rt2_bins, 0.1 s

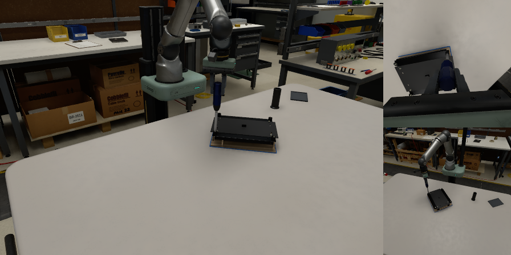R 570 -119 234, 0 0 -100, -80 -60 0, 29. Base. Camera 1289 -777 576, -71 53 -46, 60 80 1

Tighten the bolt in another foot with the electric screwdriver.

0 128 128 128 128 128 128 255 128 128 128
